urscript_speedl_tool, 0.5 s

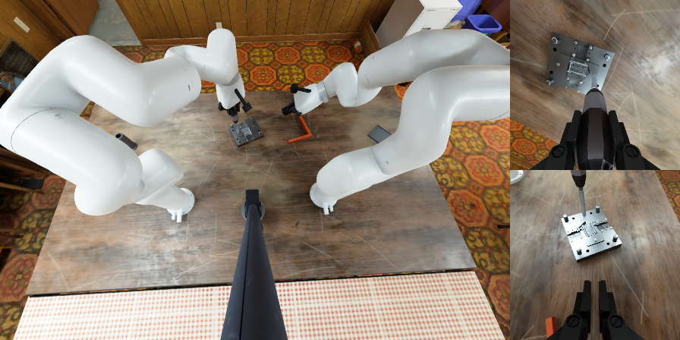R 152 632 543, -77 64 -4, -5 0 100, 8. L -91 571 499, 0 100 1, -73 1 -68, 29. Camera 782, 0 93 36, 100 0 0

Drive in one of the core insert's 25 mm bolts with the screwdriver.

speedl(in_tool([0.000, 0.000, 0.000, 0.00, 0.00, 0.00]), a=5) # right
rq_move(229) # right
speedl(in_tool([0.000, 0.000, 0.009, 0.00, 0.00, 0.00]), a=5) # left
rq_move(254) # left
